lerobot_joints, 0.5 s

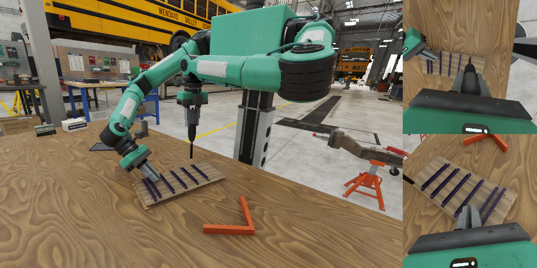R joints 52 29 -81 71 -70 64 -93, 553 -65 790, -32 63 -71, 89 46 0, 8. L joints 71 13 -91 116 -109 94 -4, 384 -46 965, 0 0 -100, -96 27 0, 30. Torso joints 730. Base. Camera 887 406 1155, -74 -59 -33, -64 77 4
{"right_j1.pos": 52.5, "right_j2.pos": 28.7, "right_j3.pos": -81.2, "right_j4.pos": 70.9, "right_j5.pos": -70.3, "right_j6.pos": 64.3, "right_j7.pos": -92.7, "right_grip.pos": 7, "left_j1.pos": 70.7, "left_j2.pos": 12.9, "left_j3.pos": -90.9, "left_j4.pos": 115.8, "left_j5.pos": -109.4, "left_j6.pos": 93.5, "left_j7.pos": -3.5, "left_grip.pos": 27, "t1.pos": 729.7, "forward.pos": 0.0, "left.pos": 0.0, "turn_left.pos": 0.0}

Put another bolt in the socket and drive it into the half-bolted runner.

{"right_j1.pos": 52.3, "right_j2.pos": 28.6, "right_j3.pos": -81.3, "right_j4.pos": 70.8, "right_j5.pos": -70.4, "right_j6.pos": 64.2, "right_j7.pos": -92.9, "right_grip.pos": 8, "left_j1.pos": 69.9, "left_j2.pos": 13.1, "left_j3.pos": -91.8, "left_j4.pos": 115.7, "left_j5.pos": -110.5, "left_j6.pos": 92.9, "left_j7.pos": -3.5, "left_grip.pos": 18, "t1.pos": 729.6, "forward.pos": 0.0, "left.pos": 0.1, "turn_left.pos": 0.0}
